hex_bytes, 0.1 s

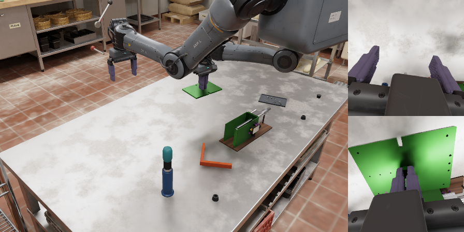R 148 673 1345, 0 100 0, 82 0 57, 8. L -215 562 1228, 0 100 0, 81 0 58, 94. Base. Camera 1616, 1 53 85, 100 -1 0

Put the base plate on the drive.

800800800800800800FFC80080080080080080000068F7AB832
